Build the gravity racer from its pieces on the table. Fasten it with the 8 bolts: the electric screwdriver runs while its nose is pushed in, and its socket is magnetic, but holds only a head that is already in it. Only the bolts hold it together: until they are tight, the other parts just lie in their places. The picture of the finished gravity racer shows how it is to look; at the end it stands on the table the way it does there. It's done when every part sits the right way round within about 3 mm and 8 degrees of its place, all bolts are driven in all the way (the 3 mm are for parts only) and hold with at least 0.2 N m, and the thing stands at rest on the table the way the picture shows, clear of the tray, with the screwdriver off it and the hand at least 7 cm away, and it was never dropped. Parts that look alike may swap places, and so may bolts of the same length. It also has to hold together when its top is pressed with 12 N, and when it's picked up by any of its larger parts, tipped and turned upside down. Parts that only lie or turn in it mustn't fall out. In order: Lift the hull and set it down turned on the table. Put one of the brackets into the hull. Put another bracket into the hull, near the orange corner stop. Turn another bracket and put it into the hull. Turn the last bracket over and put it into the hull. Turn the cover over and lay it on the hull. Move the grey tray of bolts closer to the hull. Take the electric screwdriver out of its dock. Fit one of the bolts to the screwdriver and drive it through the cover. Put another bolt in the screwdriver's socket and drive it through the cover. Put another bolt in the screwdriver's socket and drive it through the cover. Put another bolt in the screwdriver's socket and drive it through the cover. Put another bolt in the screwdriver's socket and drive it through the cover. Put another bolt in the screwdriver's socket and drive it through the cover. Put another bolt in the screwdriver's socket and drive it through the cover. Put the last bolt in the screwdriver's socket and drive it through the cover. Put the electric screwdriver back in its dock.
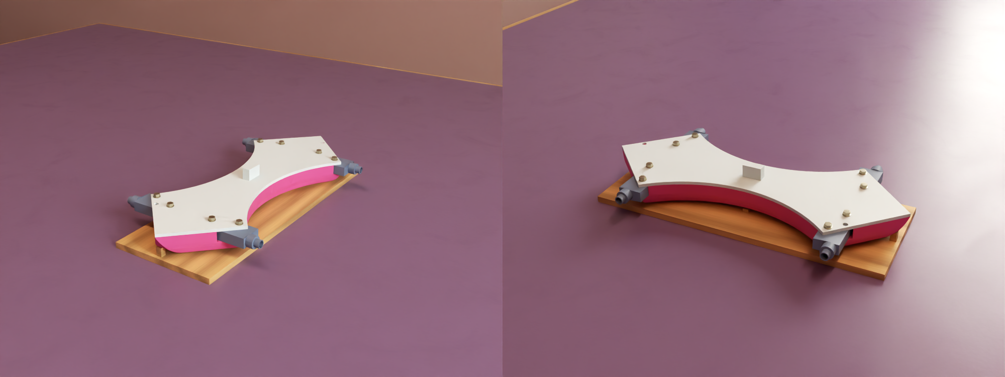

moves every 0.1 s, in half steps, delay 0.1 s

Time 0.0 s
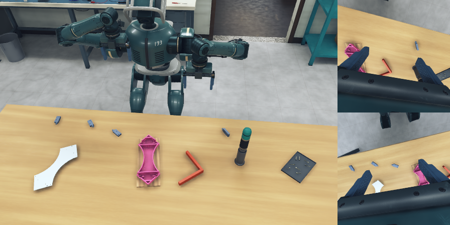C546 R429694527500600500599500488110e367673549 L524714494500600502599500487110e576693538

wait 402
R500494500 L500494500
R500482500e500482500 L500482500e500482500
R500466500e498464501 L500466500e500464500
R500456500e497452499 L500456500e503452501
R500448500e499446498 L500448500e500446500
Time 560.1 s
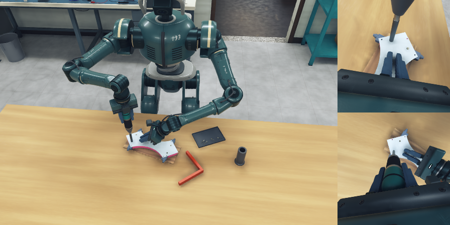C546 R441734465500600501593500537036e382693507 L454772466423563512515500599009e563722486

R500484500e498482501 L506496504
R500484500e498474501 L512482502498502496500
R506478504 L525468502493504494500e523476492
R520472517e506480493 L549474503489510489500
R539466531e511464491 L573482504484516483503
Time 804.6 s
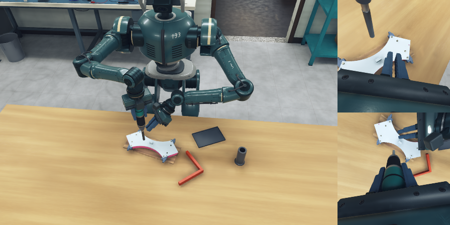C546 R461716452500600501592499538036e400679496 L465756470432569474463499593007e575714488

R592480472 L608490498521496467500
R586478472 L606490494520496465500
R571480478 L608488493520496465500e540442513
R548484484498498501500 L608484493520496465500
R522492491 L609484495520494465500
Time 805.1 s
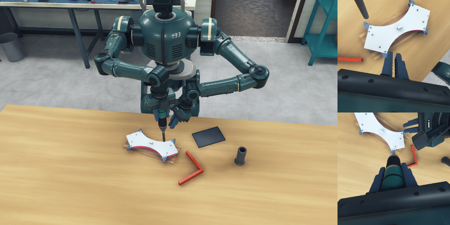C546 R484711445501600501592499539036e425673490 L494751469457589486458494591007e589698491

R507496495500500500500 L611484496519494464500
L612482498517494464500
L613482500517494464500
L613484500517494464500
L615484499517494462500e518472516
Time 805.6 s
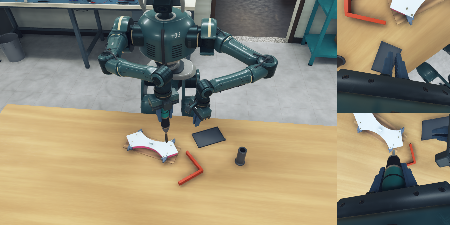C546 R485711444500600500592500539036e430672490 L524746468488599500451494587007e598689497

L612484498517494462500
L606482494516494465500
L587486496514496472500
L558490497509498481500
L532494499505498487500
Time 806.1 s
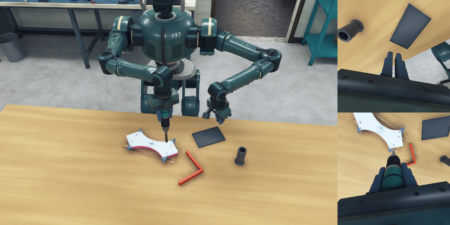C546 R485711444500600500592499539036e430672490 L550742467517598513446498584007e602684501

L513496499
hold
hold
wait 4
B500502500
B500505500
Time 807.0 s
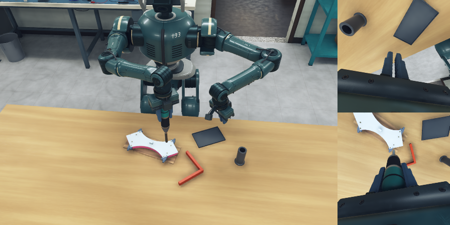C546 R485711444500600501592499539036e430672490 L553741467520597515446499584007e602683501

B500508500
B500512500
B501516500
B501519500
B501522500
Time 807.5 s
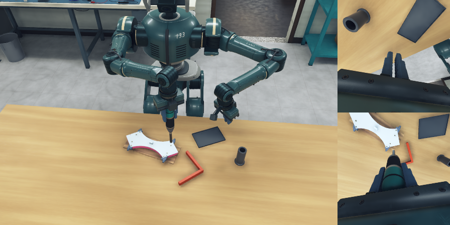C546 R491711443500600500592499539036e435672490 L559741466520597515446499584007e607683501

B500524500
R501496502 B501527501
B501530501
B501532500
B501534500
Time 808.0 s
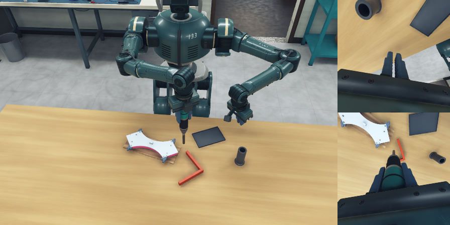C546 R506711440500600501592499540036e449672487 L574741463520597515446499584007e621683499

B501536500
B501537500
B501538500
B501538501
B501538501
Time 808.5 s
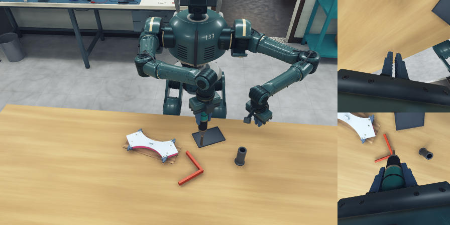C546 R526711438500600501592499540036e469672484 L594741461520597515446499584007e641683496

B501538500
B501538500
B501537500
B501536500
B501534500
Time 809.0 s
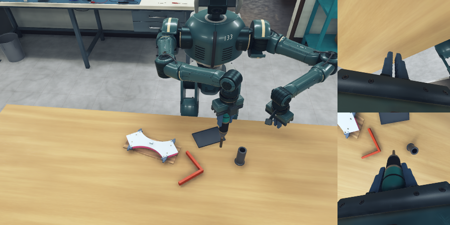C546 R547711435500600501592500540036e489672481 L615741458520597515445499584007e662683493

B501533501
B501531501
B501528500
B501526500
B500523500
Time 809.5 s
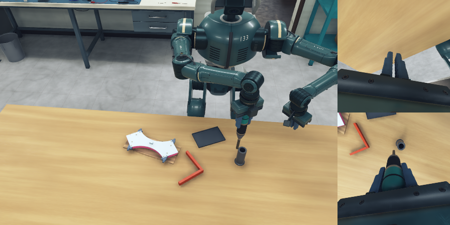C546 R564711432500600501592500540036e507672479 L631741455520597515445499584007e679683491

B500520500
B501517500
B501514500
B500509500
B500506500
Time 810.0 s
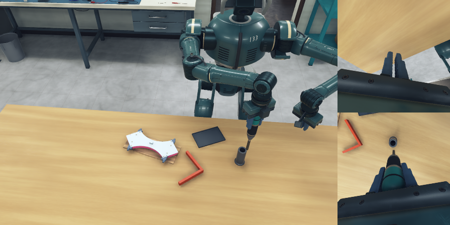C546 R574711430500600501592500540036e517672477 L641741454520597515445499584007e689683489

hold
hold
hold
hold
hold
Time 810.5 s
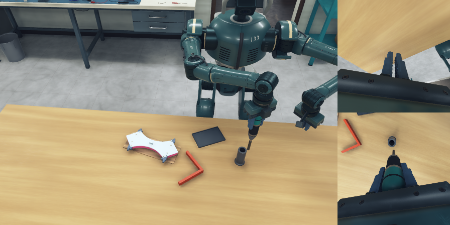C546 R574711430500600501592499540036e519672477 L642741454520597515445499584007e691683489

hold
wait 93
R498500505
R495504513
R490508522
R486510528
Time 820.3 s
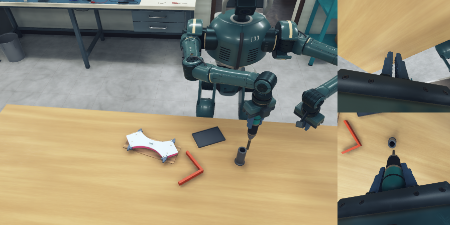C546 R574712432500600500592500540036e517672477 L642741454520597515445499584007e691683489

R485514526
R489520520
R496530510
R499540503
R500548500
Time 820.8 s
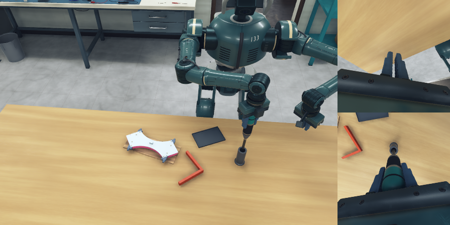C546 R571718437500600500592500540036e510676477 L642741454520597515445499584007e691683489

R500552500
R500554500
R497552499
R497548499
R500544500
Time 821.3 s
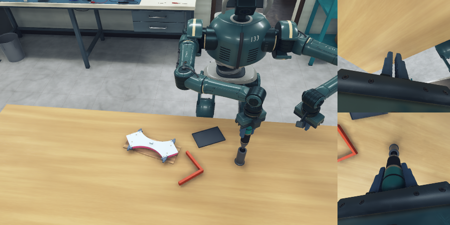C546 R571734437500600501592500540036e508684477 L642741454520597515445499584007e691683489

R500534500
R501522502
R501512502
R503508501
hold
